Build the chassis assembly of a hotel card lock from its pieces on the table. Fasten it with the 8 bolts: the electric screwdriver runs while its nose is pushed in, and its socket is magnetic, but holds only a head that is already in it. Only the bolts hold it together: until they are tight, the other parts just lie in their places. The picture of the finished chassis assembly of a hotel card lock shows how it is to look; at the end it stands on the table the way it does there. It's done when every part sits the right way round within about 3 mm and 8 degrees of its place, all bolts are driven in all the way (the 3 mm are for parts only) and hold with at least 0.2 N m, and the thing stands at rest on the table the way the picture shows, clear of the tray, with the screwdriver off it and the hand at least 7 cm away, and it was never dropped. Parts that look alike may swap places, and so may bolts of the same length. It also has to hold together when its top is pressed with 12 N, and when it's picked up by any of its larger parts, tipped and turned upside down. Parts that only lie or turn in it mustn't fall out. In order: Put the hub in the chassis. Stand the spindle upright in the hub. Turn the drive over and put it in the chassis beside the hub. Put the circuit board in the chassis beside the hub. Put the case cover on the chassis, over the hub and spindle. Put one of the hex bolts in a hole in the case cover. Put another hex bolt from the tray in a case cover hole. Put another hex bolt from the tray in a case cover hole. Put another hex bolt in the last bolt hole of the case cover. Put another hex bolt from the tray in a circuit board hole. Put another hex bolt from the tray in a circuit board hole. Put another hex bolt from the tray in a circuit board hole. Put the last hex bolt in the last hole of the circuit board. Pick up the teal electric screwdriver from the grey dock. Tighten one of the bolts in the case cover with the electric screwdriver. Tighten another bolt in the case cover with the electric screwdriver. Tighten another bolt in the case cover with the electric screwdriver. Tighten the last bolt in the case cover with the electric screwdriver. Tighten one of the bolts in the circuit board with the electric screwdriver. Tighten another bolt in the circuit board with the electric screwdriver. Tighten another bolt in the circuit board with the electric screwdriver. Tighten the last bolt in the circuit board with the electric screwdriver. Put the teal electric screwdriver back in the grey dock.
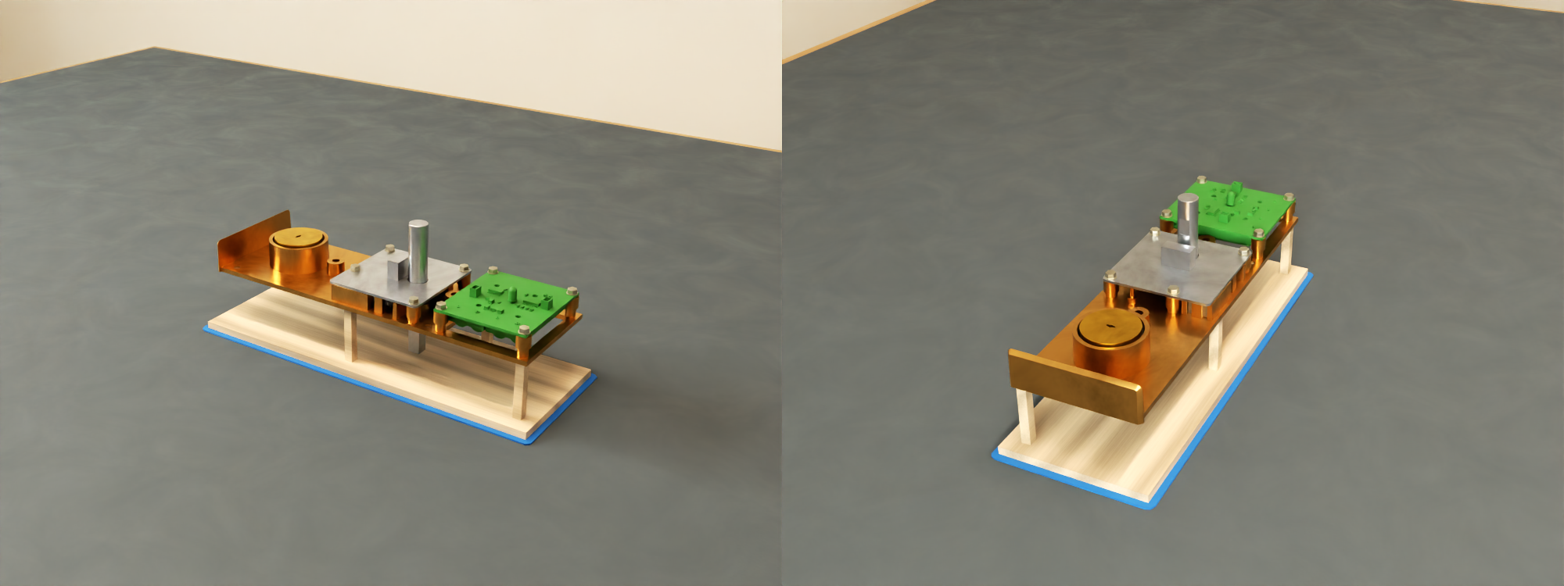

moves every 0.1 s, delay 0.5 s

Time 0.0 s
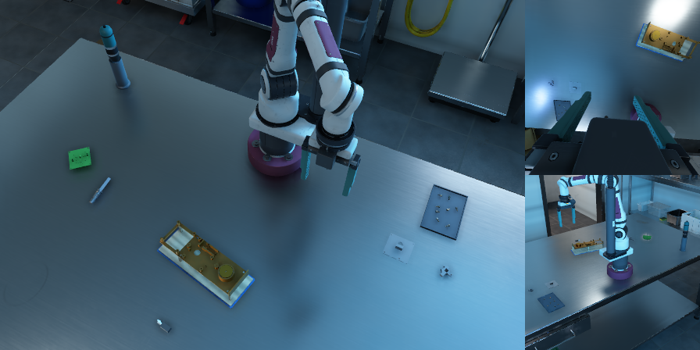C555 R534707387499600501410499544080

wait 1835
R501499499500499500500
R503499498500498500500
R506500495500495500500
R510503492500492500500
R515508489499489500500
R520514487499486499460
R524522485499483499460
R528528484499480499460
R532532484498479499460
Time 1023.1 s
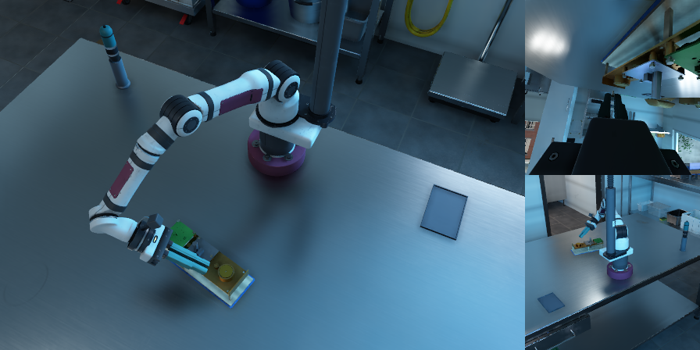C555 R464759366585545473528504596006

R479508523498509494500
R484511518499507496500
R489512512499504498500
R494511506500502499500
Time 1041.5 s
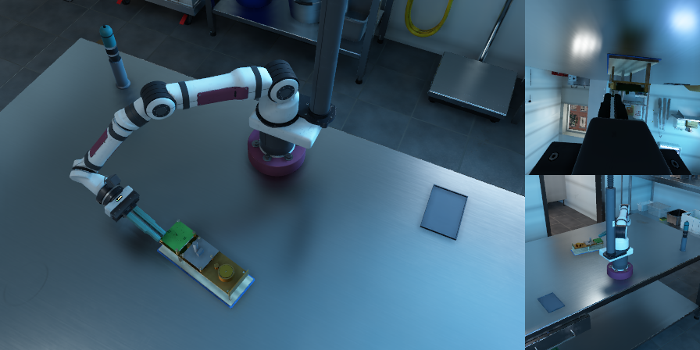C555 R438766387578530446557498582006

R500500500
hold
hold
hold
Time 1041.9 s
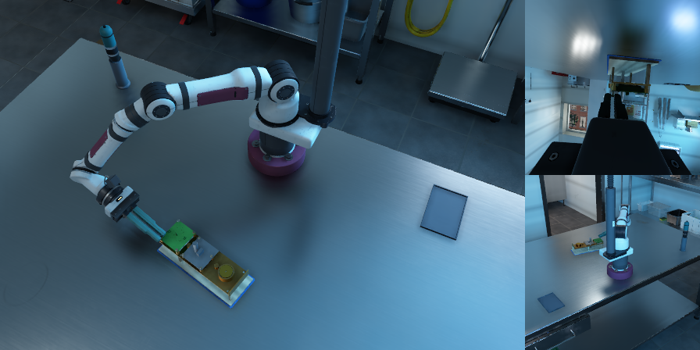C555 R438766387579529446557498582006

hold
hold
hold
hold
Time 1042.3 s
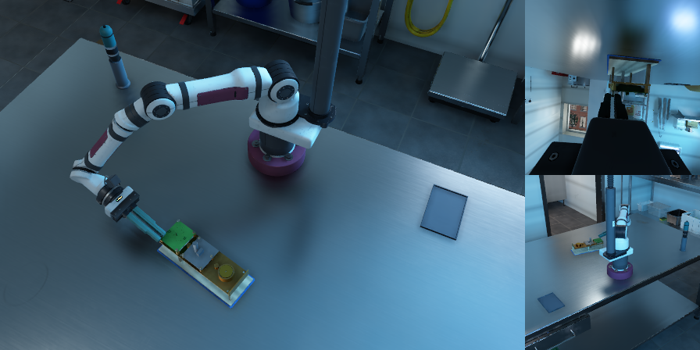C555 R438766387578530446557498582006

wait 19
R500499500
R500499500501498501500
R500499501501497502500
R500499501501497501500
R500500500
R500502500
hold
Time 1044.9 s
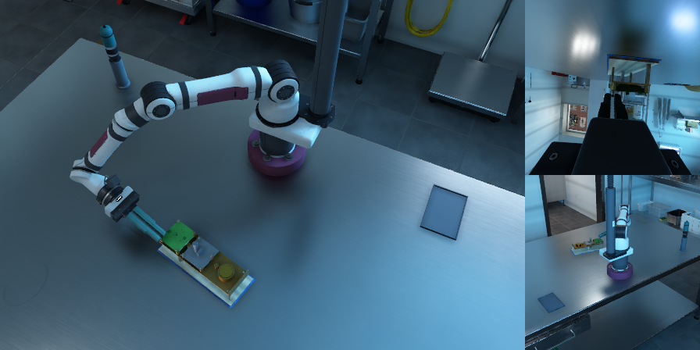C555 R438766387579531447556498583006

R500501500
R500502500
hold
R500502500
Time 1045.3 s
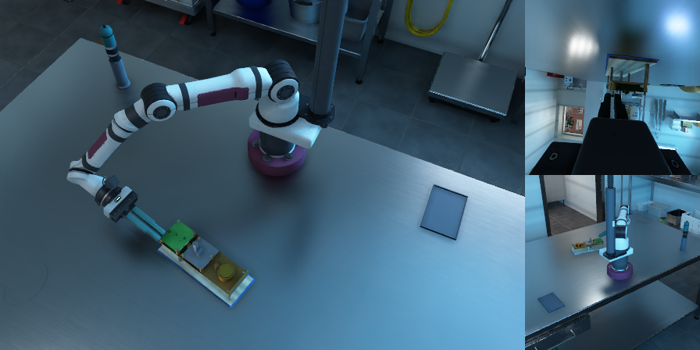C555 R438766387580532449554498584006

hold
R500502500
hold
R500502500
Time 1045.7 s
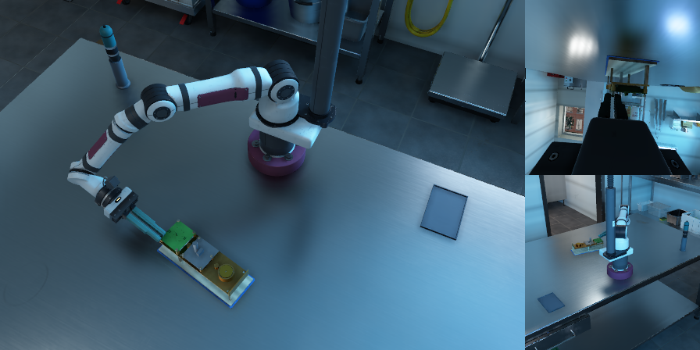C555 R438767387580532449554498584006

R500502500500500501500
hold
R500500500500500500500
hold
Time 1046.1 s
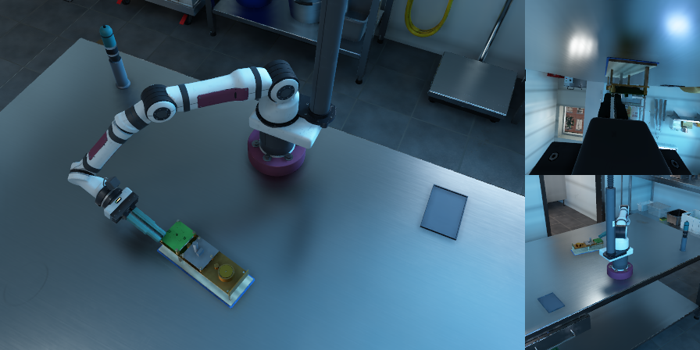C555 R438767387580532449554498584006

hold
hold
hold
hold
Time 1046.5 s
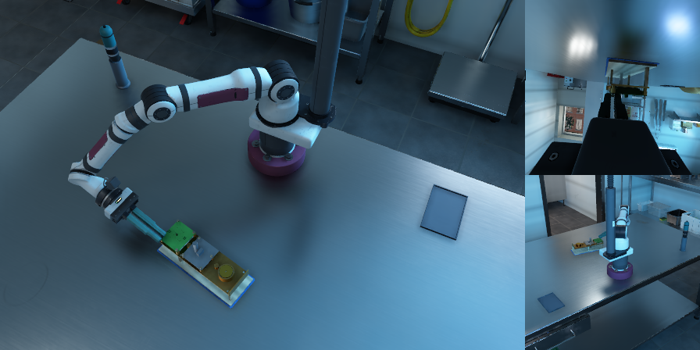C555 R438767387580532449554498584006

hold
hold
hold
hold
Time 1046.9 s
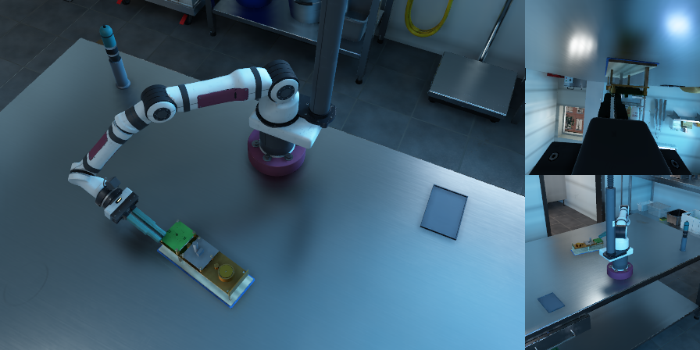C555 R438767387580532449555498584006

hold
hold
hold
hold
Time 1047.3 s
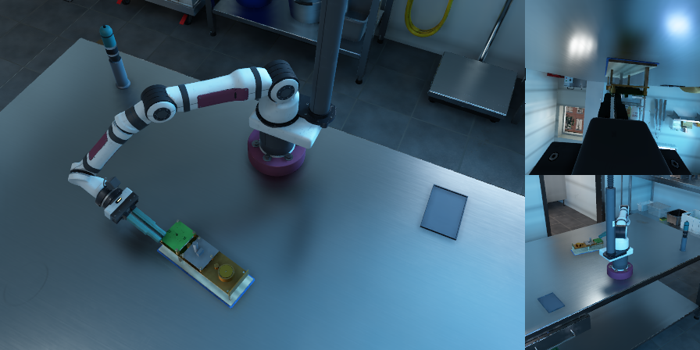C555 R438767387580532449555498584006

hold
hold
hold
hold
R500500500500500500514
R500500500500500501504
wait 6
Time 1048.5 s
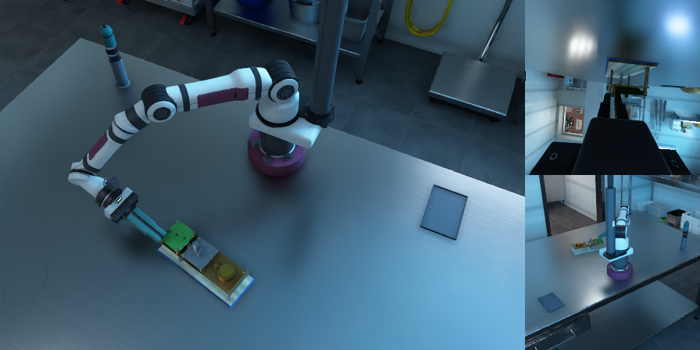C555 R438767387580532449555499584010

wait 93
R499499501
R498498501
R497495502
R496487502
R496473502
R497460501
R499452501
R498451501499501500500
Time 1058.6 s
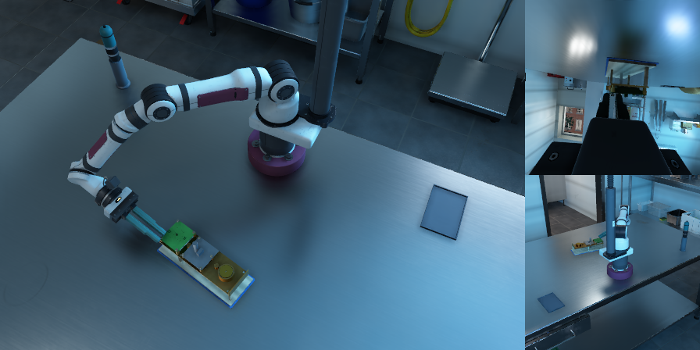C555 R437767388580532449554498584010

R494454505498501502500
R488460509496502506500
R481468513494504509500
R476477518492505512500
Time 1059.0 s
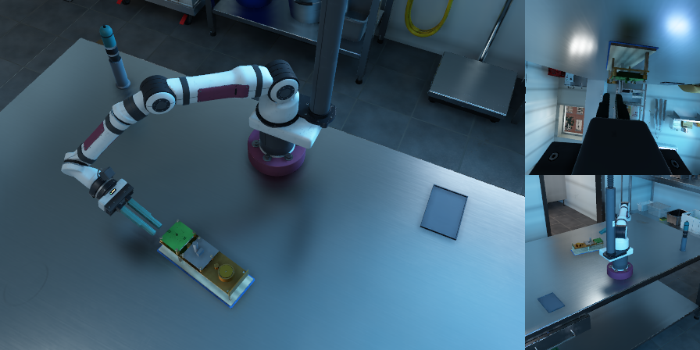C555 R436755388579533449555499584010

R471485524492506516500
R468490529492507519500
R466493534492507521500
R466495537493507522540
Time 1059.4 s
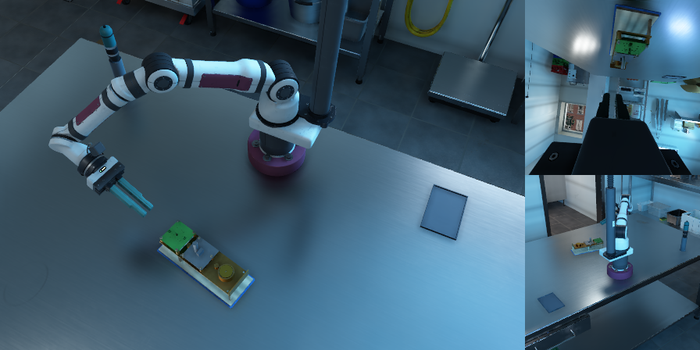C555 R431735392574537444558508581010

R466496539494506522540
R467496540496506523540
R468497541498506523540
R470496542499505523530
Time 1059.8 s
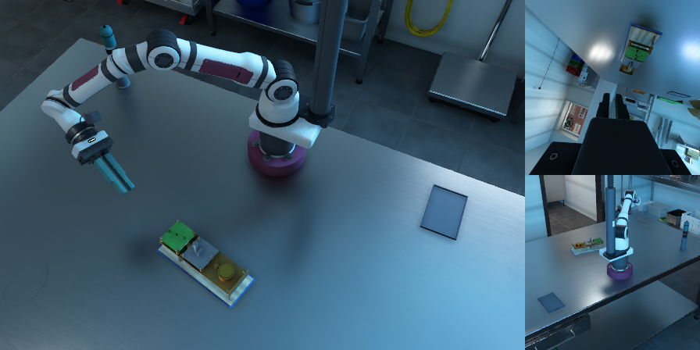C555 R418730404557546432560533573010

R472496544501505523500
R474496547502505523500
R477496549504504523500
R480496550506504522500
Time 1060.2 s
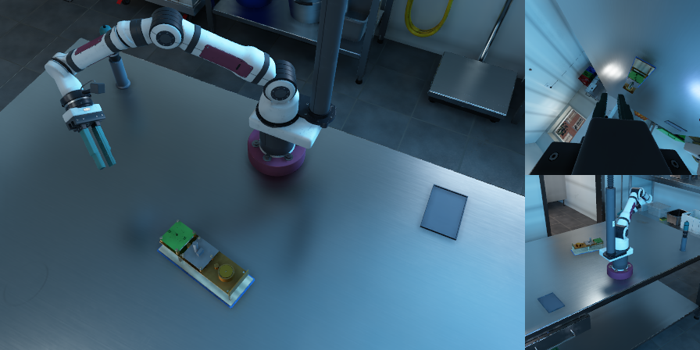C555 R404727420534556424552556565040

R482496551507504522500
R483495552508503521500
R485495553510503521500
R488496555511503520500
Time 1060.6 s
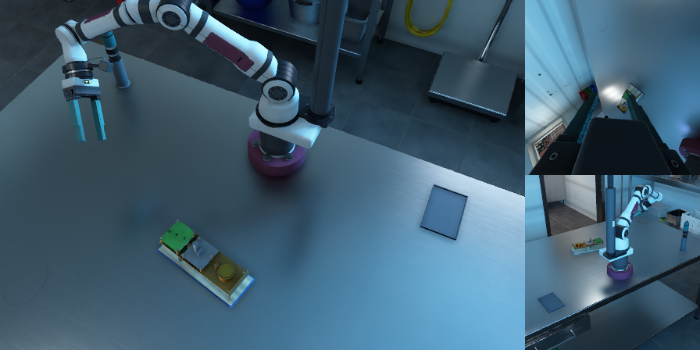C555 R395725437513563423538568562056

R491496556512503519500
R493495557514503518500
R495495558515502517500
R498494559516502515500
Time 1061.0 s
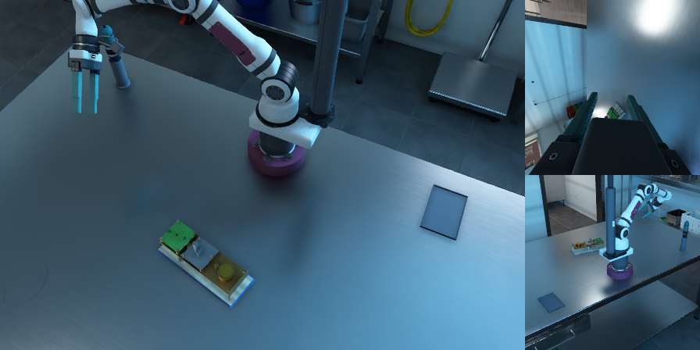C555 R387723461485571431517571569056

R501494559517502514500
R504494559518502513500
R507495560519502512500
R509495559520502511500
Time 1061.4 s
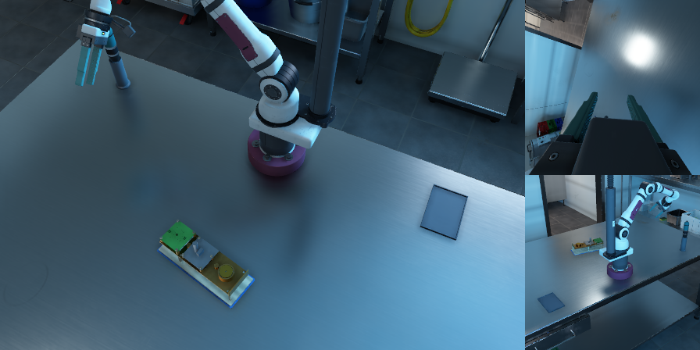C555 R384721484464575445501560580056

R512496557520502509500
R514499553519502507500
R515506547517502505500
R514514538515502504500
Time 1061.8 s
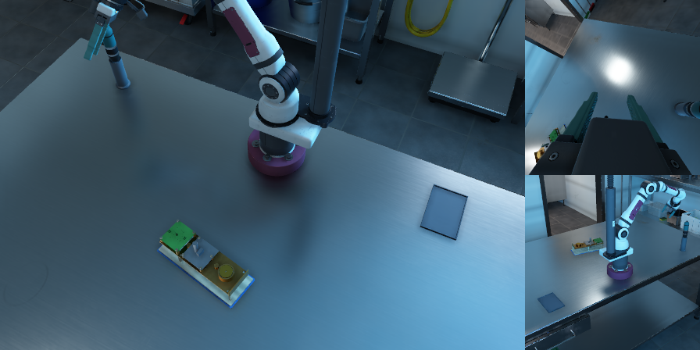C555 R385718505450577461494542591056

R512524530512502502500
R509533521509502501500
R505540512
R502542505502500500500
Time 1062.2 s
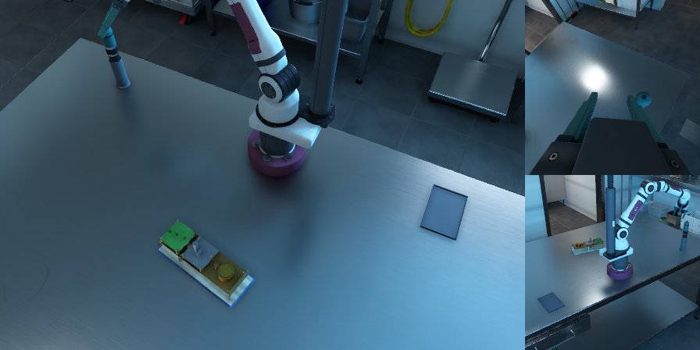C555 R391718530438577485493513599056

R501538501
R501530499
R500521500
R500512500
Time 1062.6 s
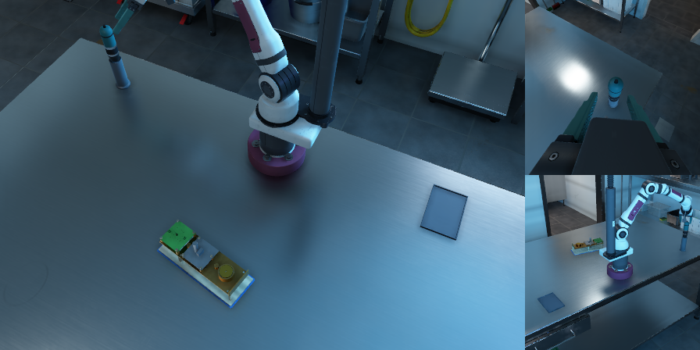C555 R395728539436577496494501600056

hold
hold
hold
hold
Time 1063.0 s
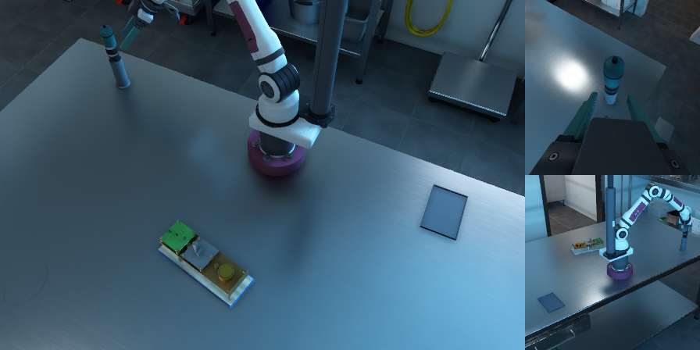C555 R395742540436577496494500600056

hold
hold
hold
hold
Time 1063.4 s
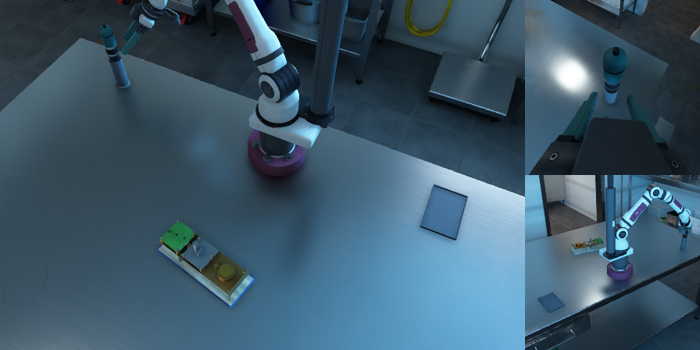C555 R395744540436577496494500600056

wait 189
R499501500
R496501499
R493502498
R488503498
R484504498
R482504498
R482503498
R484503498
R487502499
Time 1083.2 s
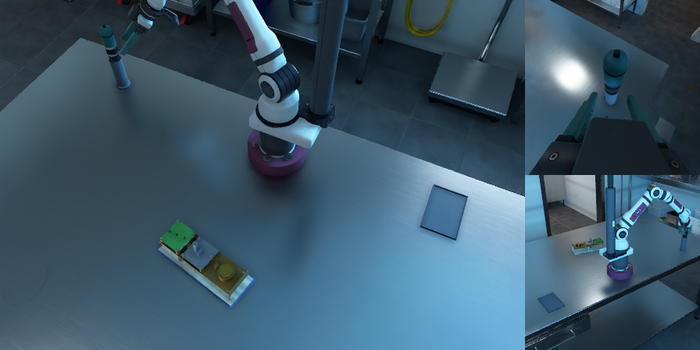C555 R392745539436577496494500600056

R492501500
R495500500
hold
hold
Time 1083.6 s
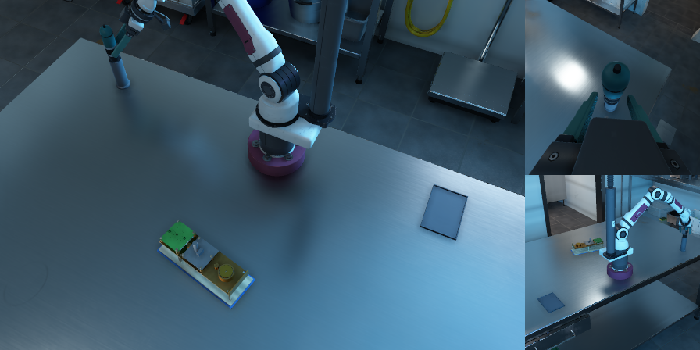C555 R385747538436577496494500600056

hold
R500500500501500500460
R500500500500500500460
R500500500500500500460
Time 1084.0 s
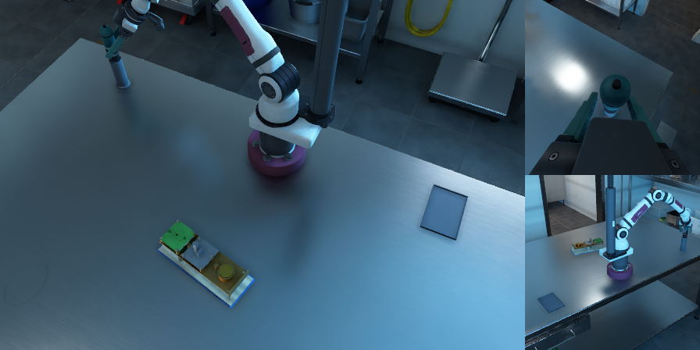C555 R382747538436577496494500600056

R501500500500500500461
hold
hold
hold
hold
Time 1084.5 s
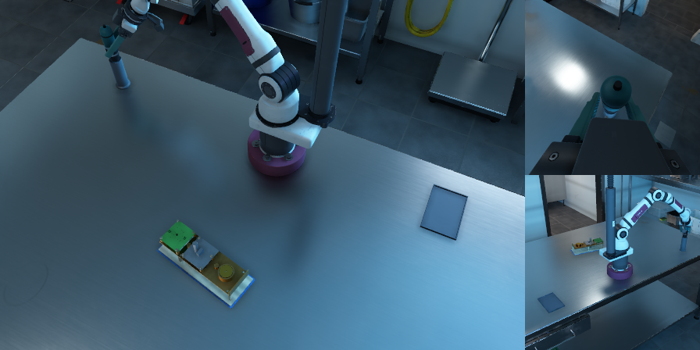C555 R382747538436577496494500600037

hold
hold
hold
hold
hold
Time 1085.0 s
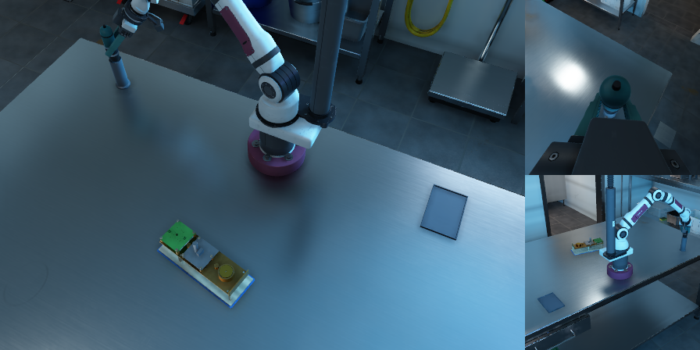C555 R382747538436577496494499600037

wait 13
R500500500
R500498500
R500494500
R501489500
R501481500
R501471500
R500463500
R499459500
R498458498
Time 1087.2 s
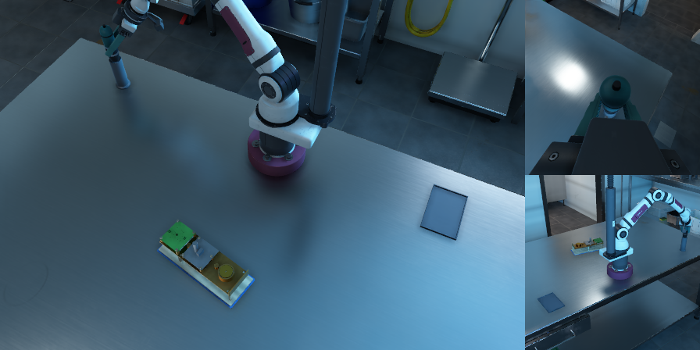C555 R382746538436577496494500600037

R498458495
R494469481500496501500
R489485460500490501500
R485496445500486500500
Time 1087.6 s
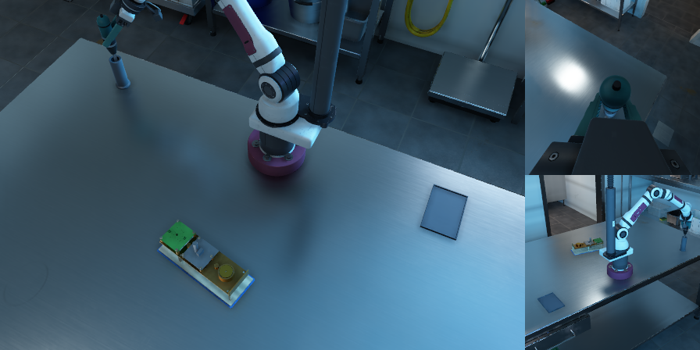C555 R383734538436577496494500600037

R486499439500485500500
R487499438499485500500
R489499437499485500500
R492500438499485500500
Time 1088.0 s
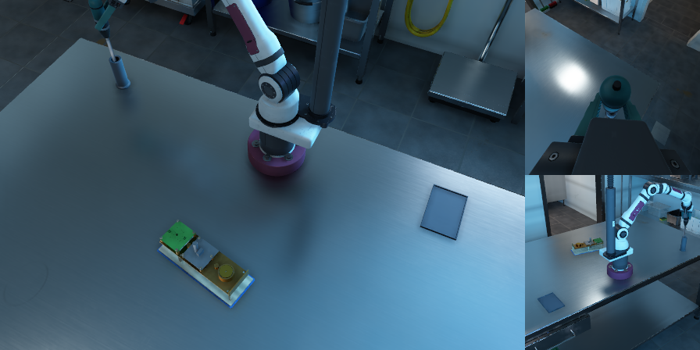C555 R380720530436577493488499599037

R496501438500485500500
R500502438500484500500
R502503439499484500500
R504503440499485500500
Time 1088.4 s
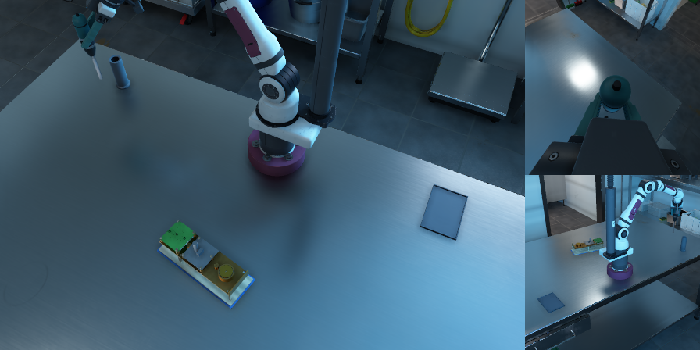C555 R376720508439577482470499595037

R506503440499485500500
R510501440499485500500
R513501441499484500500
R515500442500484501500
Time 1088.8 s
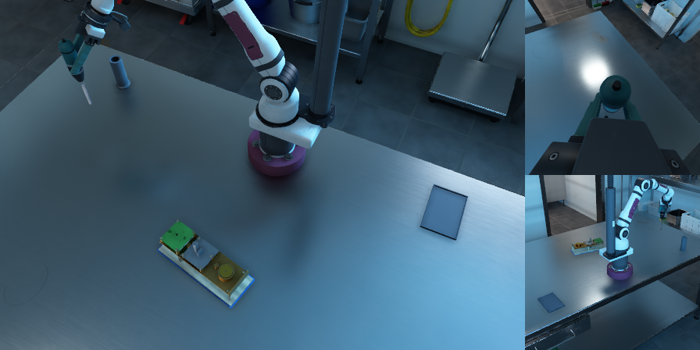C555 R375721479445577468448499586037

R517500443499485500500
R520499444499485500500
R522500444499485500500
R525501447499485500500
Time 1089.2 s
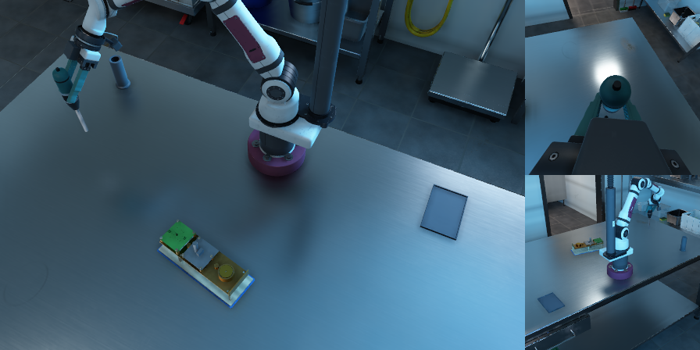C555 R378722458452577458434500575037

R527501450499485500500
R529501452499484500500
R532501452500484500500
R534501454500485499500
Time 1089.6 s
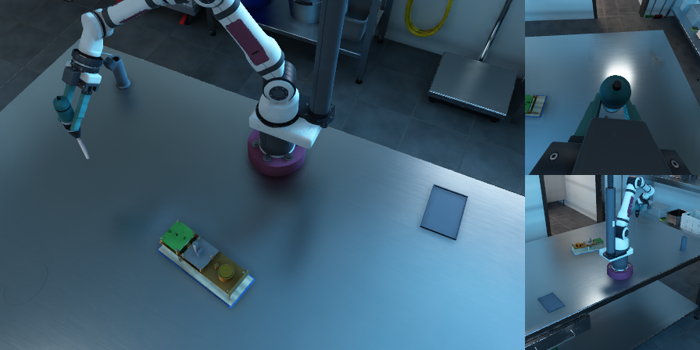C555 R387722432463577448418499557037

R534501456499485500500
R536503459499485500500
R538504461499485500500
R540503464499485499500
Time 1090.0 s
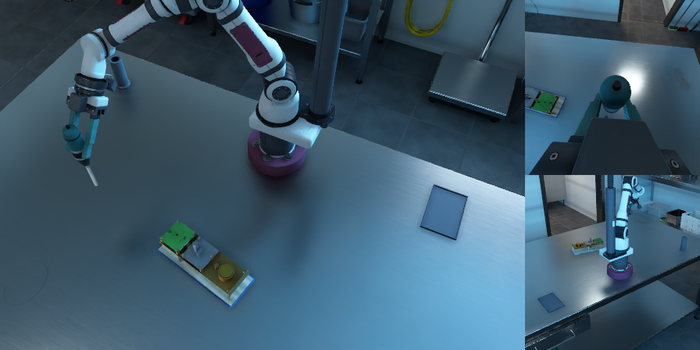C555 R397723414474577442408499540037

R542501466499484499500
R543501467499484500500
R544501469499485500500
R546500471499485500500
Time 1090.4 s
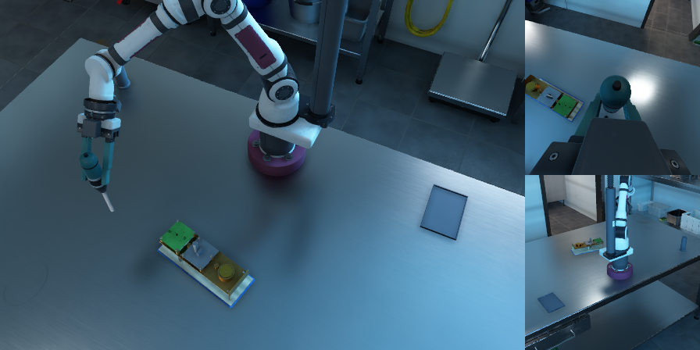C555 R414724394488577437402499518037

R547500473500485499500
R547500476500485499500
R547500480499485499500
R543501484499486500500
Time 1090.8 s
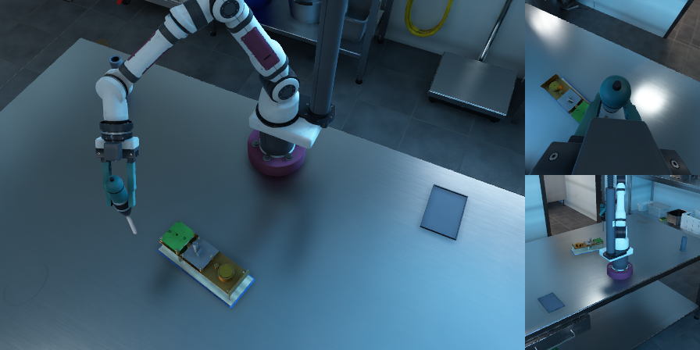C555 R430725383500577436400499499037

R537503488499488500500
R531505492500490499500
R523506494500493499500
R515506496500495499500
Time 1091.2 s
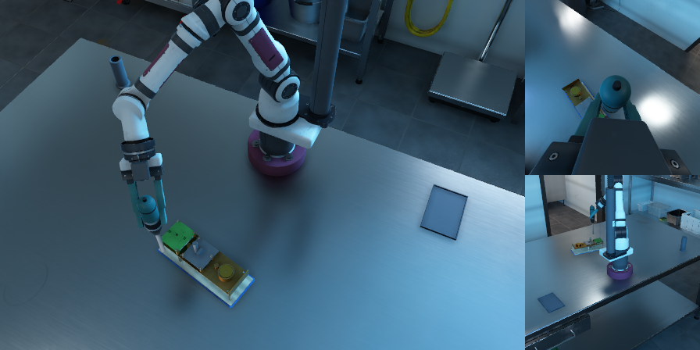C555 R451726371515577438403499476037

R508504498
R502502500
hold
hold
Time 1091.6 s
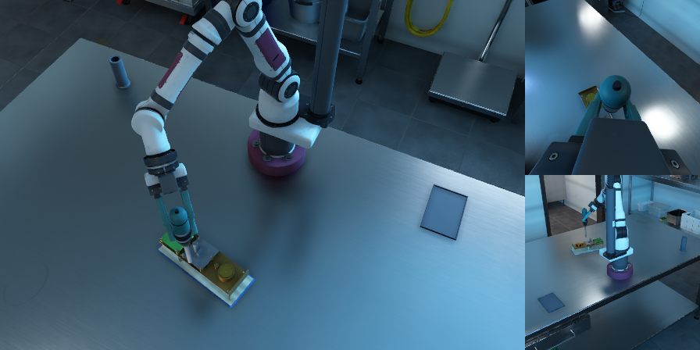C555 R463727368523577440407499463037

R500499500
hold
hold
hold
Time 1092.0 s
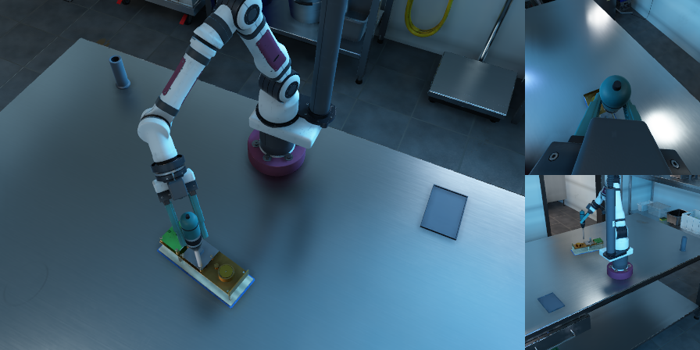C555 R466729367525576441408500460037

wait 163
R500500500
R500502500
R500504501
R500507501
R500507500
R500506500
R500503501
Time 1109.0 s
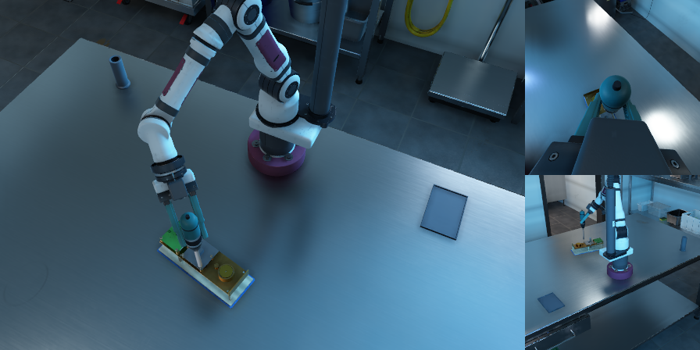C555 R466730367525576441408500460037

R500502501
R500502500
R500502500
R500504500
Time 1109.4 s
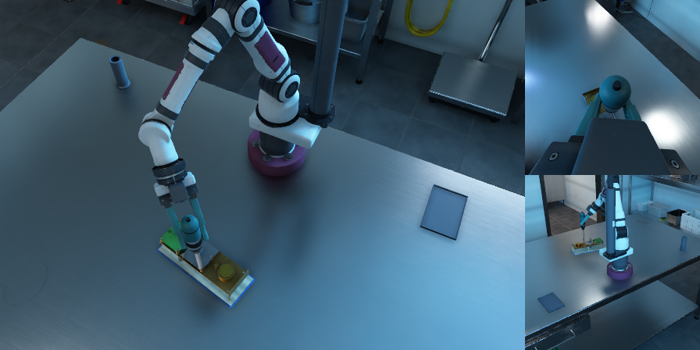C555 R466733367525576441408500460037

R500504500
R500504500
hold
R500504500
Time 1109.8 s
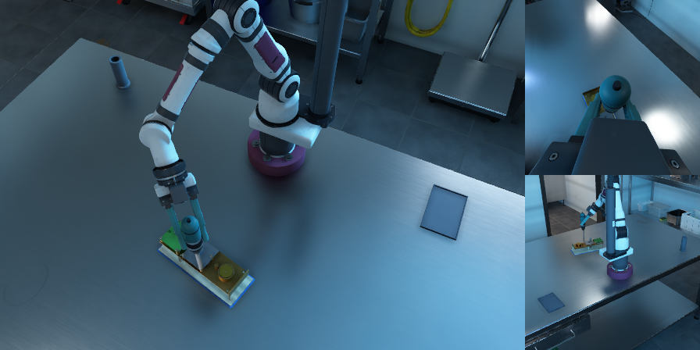C555 R466733367525576441408500460037

hold
hold
R501503500
hold
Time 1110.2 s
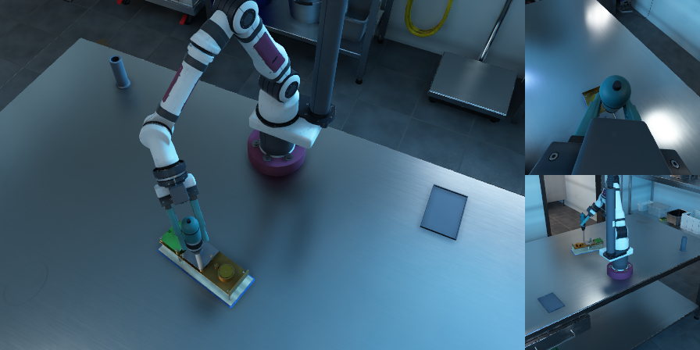C555 R466734367525576441408500461037

hold
R500503500
hold
hold
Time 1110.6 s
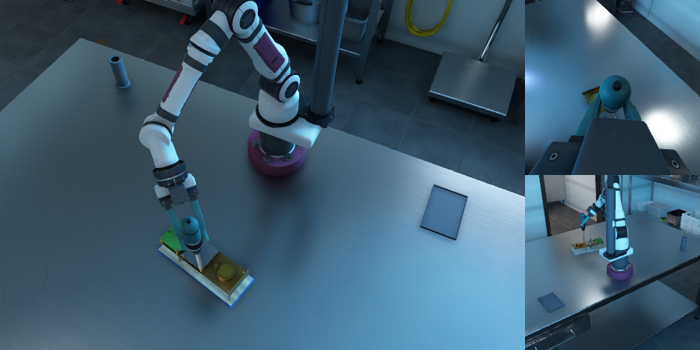C555 R466734367525576441408500461037

hold
R501504499
hold
hold
